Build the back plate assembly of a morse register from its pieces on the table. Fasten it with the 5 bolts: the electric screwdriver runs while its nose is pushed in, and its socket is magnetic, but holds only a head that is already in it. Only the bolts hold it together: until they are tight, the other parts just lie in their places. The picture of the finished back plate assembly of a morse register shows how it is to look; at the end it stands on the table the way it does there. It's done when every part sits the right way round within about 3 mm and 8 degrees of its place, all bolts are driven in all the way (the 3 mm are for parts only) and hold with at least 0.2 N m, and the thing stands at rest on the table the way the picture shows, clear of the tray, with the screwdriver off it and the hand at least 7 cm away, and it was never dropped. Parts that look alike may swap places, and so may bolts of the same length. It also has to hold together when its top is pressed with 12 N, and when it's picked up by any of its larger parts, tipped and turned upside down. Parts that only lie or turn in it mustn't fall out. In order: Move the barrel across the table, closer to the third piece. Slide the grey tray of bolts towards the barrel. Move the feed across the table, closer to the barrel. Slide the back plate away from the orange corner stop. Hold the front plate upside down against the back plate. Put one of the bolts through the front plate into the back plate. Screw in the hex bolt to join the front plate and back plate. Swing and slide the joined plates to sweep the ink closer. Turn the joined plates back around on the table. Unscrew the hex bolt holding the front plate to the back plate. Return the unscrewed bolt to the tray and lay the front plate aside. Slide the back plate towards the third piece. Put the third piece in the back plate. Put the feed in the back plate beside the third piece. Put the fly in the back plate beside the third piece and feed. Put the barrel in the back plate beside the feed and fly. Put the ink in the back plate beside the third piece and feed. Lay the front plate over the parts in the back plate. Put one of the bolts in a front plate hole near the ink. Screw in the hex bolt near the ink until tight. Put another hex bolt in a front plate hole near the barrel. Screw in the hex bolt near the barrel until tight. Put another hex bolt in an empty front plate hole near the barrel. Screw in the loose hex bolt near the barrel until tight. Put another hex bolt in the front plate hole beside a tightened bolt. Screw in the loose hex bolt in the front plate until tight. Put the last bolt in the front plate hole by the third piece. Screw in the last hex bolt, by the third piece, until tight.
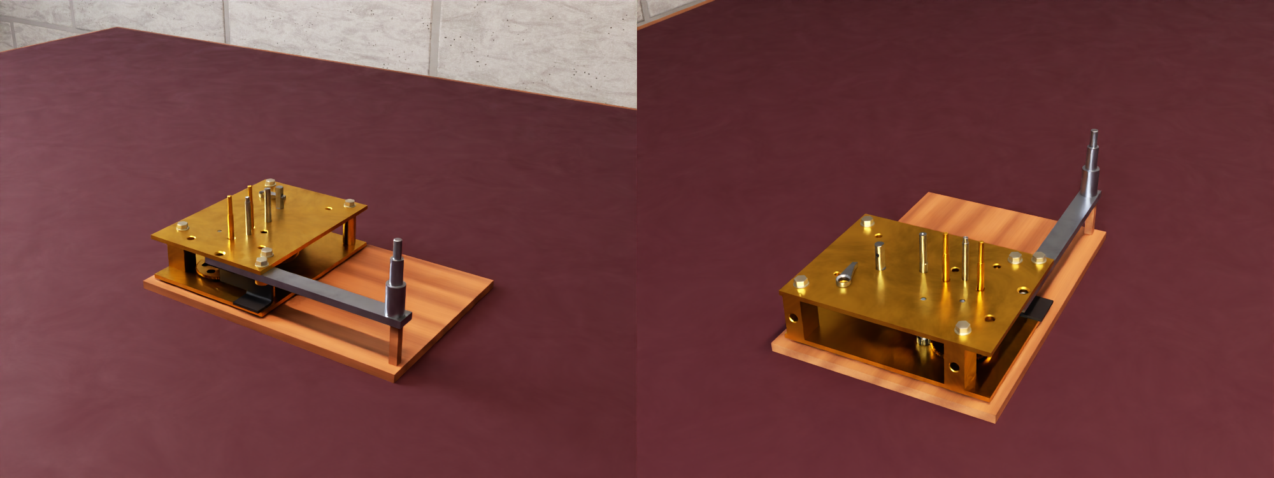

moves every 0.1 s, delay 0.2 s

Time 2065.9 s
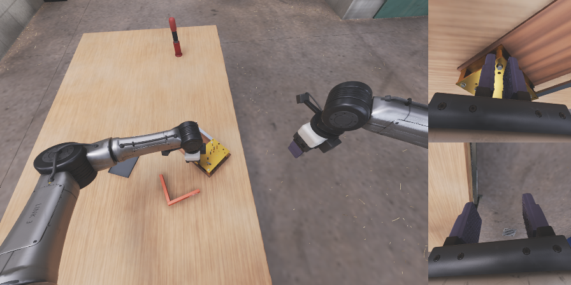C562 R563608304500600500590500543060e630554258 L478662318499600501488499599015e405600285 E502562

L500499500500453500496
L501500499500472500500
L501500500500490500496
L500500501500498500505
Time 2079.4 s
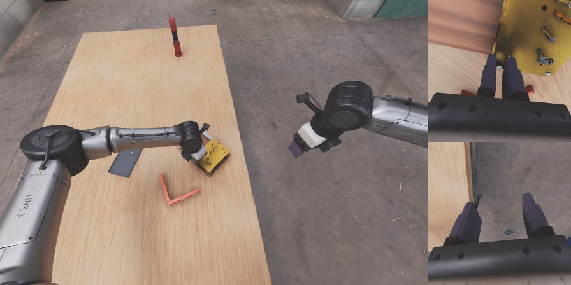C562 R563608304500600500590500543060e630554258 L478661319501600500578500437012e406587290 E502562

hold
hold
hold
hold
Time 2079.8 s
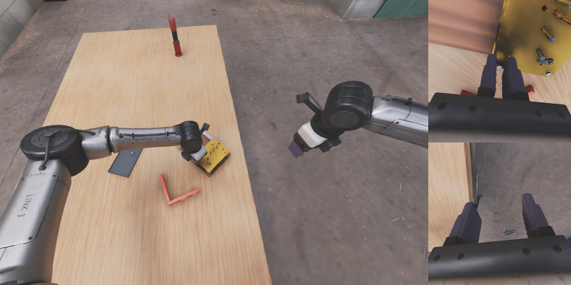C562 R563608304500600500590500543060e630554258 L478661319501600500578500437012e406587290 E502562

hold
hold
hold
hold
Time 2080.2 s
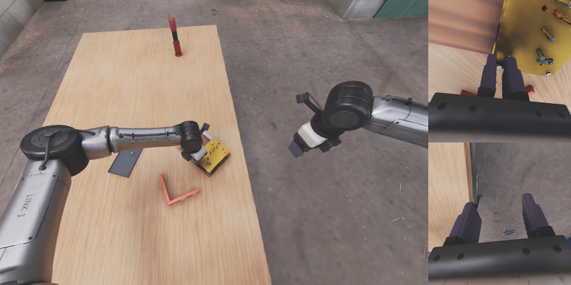C562 R563608304500600500590500543060e630554258 L478661319501600500578500437012e406587290 E502562

hold
hold
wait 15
L500500501500490500503
L500500501500469500500
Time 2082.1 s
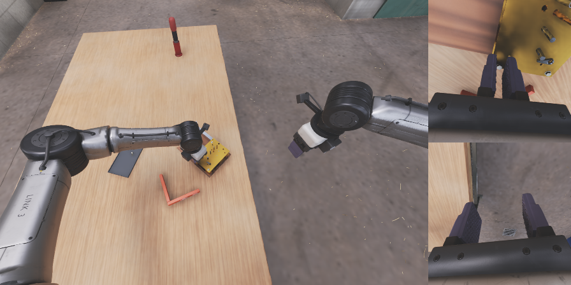C562 R563608304500600500590500543060e630554258 L478661319501600500578500437012e406587290 E502562

L500500500500452500500
L500501500500446500500e499507497
L500500500500446500500
L500500500500446500500
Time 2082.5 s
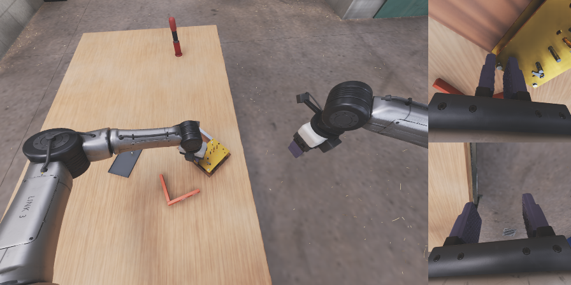C562 R563608304500600500590500543060e630554258 L478661319500600500598500483015e406590290 E502562

L500500500500446500500
L500501500500445500500e499508497
L500501500500445500500
L500500500500446500500
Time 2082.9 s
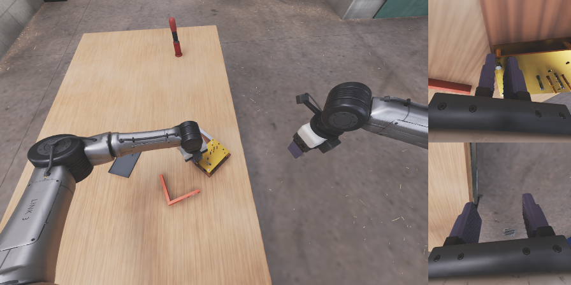C562 R563608304500600500590500543060e630554258 L478662318500600501581499559015e405594288 E502562

L500500500500446500500
L500500500500446500500
L500500500500446500500e500509496
L500500500500446500500
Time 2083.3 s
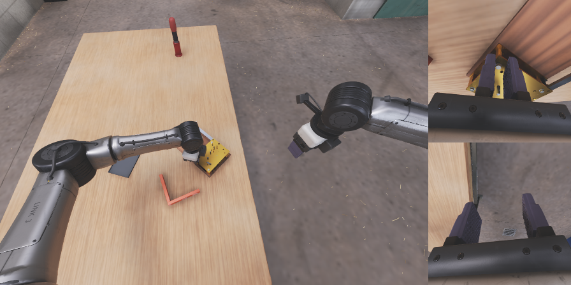C562 R563608304500600500590500543060e630554258 L478662318500600501513499599015e405598286 E502562

L500500500500445500500
L500500500500445500500
L500500500500446500500e501510496
L500500500500446500500
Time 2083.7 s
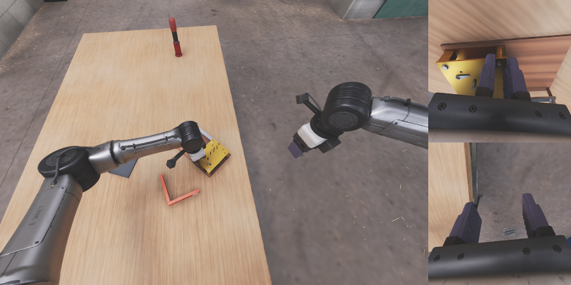C562 R563608304500600500590500543060e630554258 L478662318499600500437499578015e405603284 E502562

L500500500500446500500
L500500500500446500500
L500500500500446500500e502511494
L500500500500445500500
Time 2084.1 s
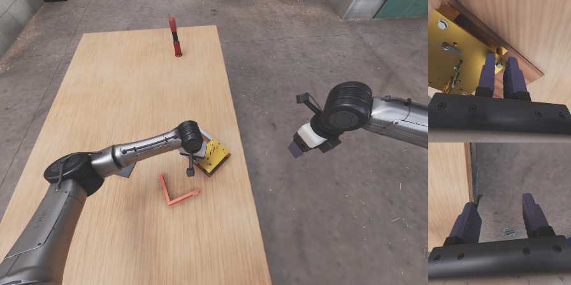C562 R563608304500600500590500543060e630554258 L479661318499600500400499510015e405608282 E502562

L500501500500445500500
L500501499500446500500
L500500499500446500500e503513493
L500500500500446500500
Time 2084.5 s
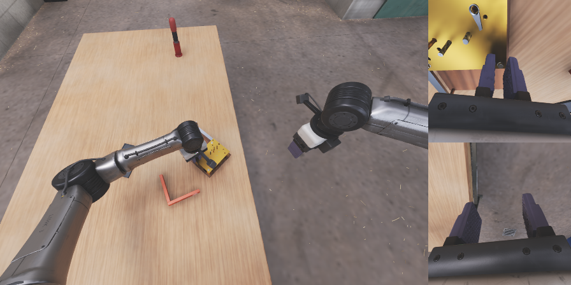C562 R563608304500600500590500543060e630554258 L478662319500600499425499434015e407614279 E502562

L500500501500456500496
L501501500500477500500
L500501500501493501495
L500500500
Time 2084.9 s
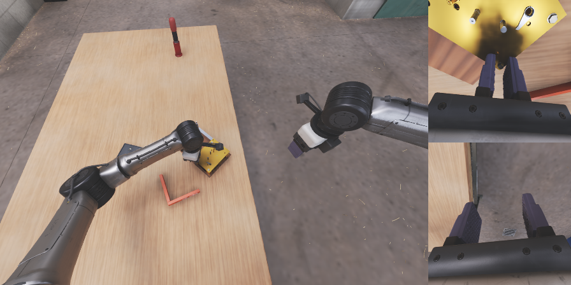C562 R563608304500600500590500543060e630554258 L478662319501600499483499401015e408619276 E502562

L500500500500501500497
hold
L500500501500500500497
hold
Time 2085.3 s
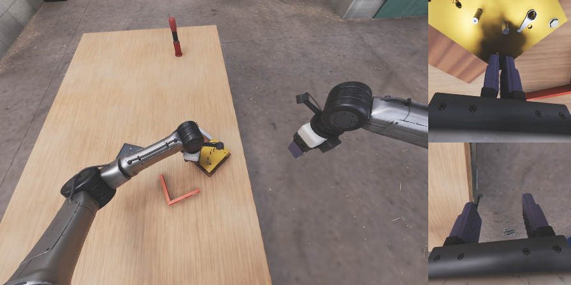C562 R563608304500600500590500543060e630554258 L478662319500600499485499401007e409620276 E502562

L500500501500511500500
L500500501500534500500
L500500501500552500500e494484509
L500500501500558500500
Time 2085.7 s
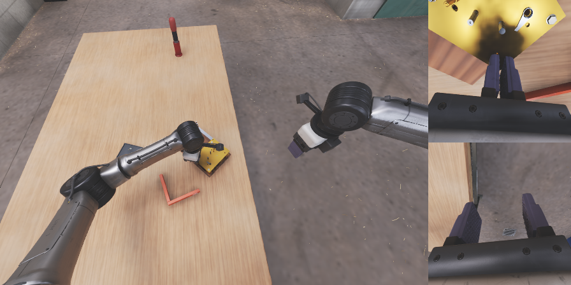C562 R563608304500600500590500543060e630554258 L478662319500600499473499404006e409619276 E502562

L500500501500559500500
L499500501500559500500e495483508
L499500501500559500500
L500500501500559500500
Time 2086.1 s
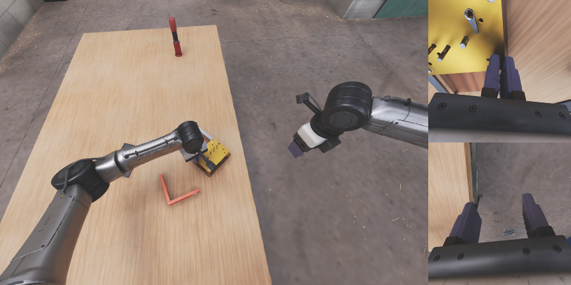C562 R563608304500600500590500543060e630554258 L479662318499600499410499457006e407613279 E502562

L500500501500559500500
L500500501501560500500e498485508
L500500501501560500500
L500500501500559500500
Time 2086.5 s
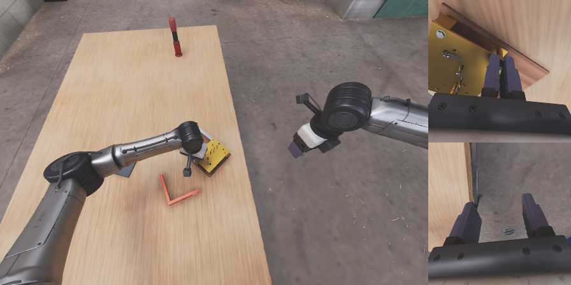C562 R563608304500600500590500543060e630554258 L478662318499600500409499541006e405607282 E502562

L500500501500559500500
L500500501500559500500e500486506
L501500501500559500500
L501500501500559500500
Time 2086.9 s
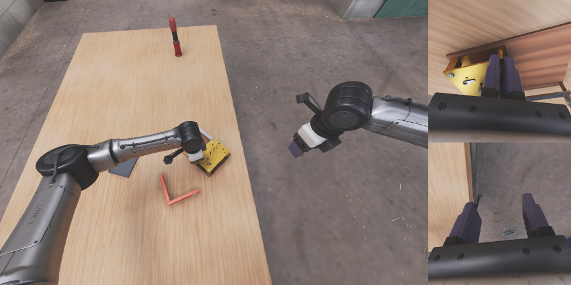C562 R563608304500600500590500543060e630554258 L478662317500600500473500596006e405601285 E502562

L501500501501559500500
L501500501501559499500e501488505
L500500500500559500500
L500500501500558500500
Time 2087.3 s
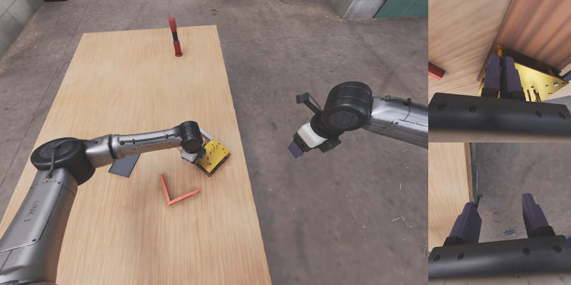C562 R563608304500600500590500543060e630554258 L478662318500600501557500582006e405596287 E502562

L500500501500559500500
L500500501500559500500e502489504
L500500500501559500500
L500500500501559499500
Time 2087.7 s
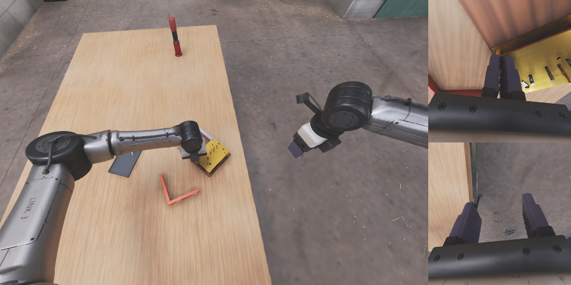C562 R563608304500600500590500543060e630554258 L477662318500600500600500509006e405592289 E502562

L500500501500548500506
L500500501500525500500
L500499501
hold
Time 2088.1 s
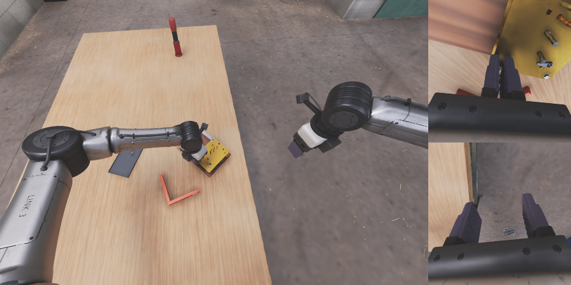C562 R563608304500600500590500543060e630554258 L478662319500600500579500439006e406588290 E502562

hold
hold
hold
hold
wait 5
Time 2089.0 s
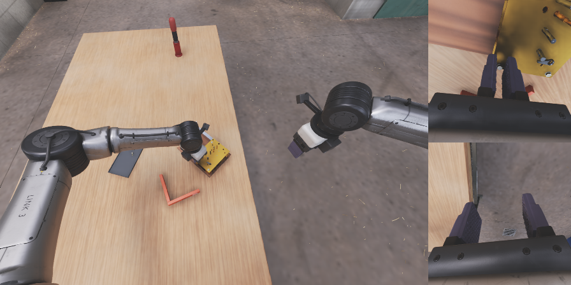C562 R563608304500600500590500543060e630554258 L478662319501600500578499438012e406588290 E502562

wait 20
L500500500500484500500
L500500499500462500500e499503499
L500500499500449500500
L500500500500446500500
L500500500500446500500
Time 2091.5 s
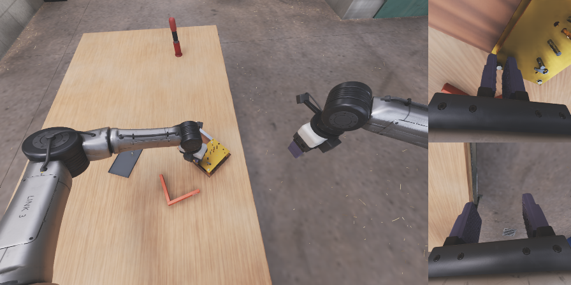C562 R563608304500600500590500543060e630554258 L478661318501600500595499469012e406589290 E502562

L500500500500446500500
L500500501500446500500e500506497
L500501500499446500500
L500500500500446500500
